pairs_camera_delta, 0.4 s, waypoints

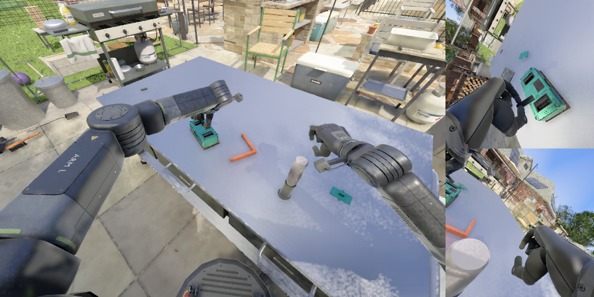R 305 -15 557, 4 24 97, -13 -96 25, 7, tips 18 31 106, 18 64 108, 7 44 74, -10 40 66, -21 39 60. L -88 -100 723, -19 73 65, 52 64 -57, 1, tips 19 -34 106, 19 -55 108, 7 -45 63, -10 -43 56, -22 -42 51. Base. Head 6 45. Camera 595, -1 -66 -75

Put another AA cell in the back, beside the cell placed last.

R: position x=+0 y=+0 z=+0 grip=+1 thumb thumb_x=+0 thumb_y=+0 thumb_z=+0 index index_x=+1 index_y=+0 index_z=+0 middle middle_x=+0 middle_y=+0 middle_z=+0 ring ring_x=+0 ring_y=+0 ring_z=-1 little little_x=+0 little_y=+0 little_z=+0 | L: position x=+0 y=+14 z=+14 grip=-1 thumb thumb_x=+0 thumb_y=-8 thumb_z=-4 index index_x=+2 index_y=+10 index_z=-7 middle middle_x=+0 middle_y=+0 middle_z=+0 ring ring_x=+0 ring_y=+0 ring_z=+0 little little_x=+0 little_y=+0 little_z=+0 | base forward=+0 left=+0 turn_left=+0.0
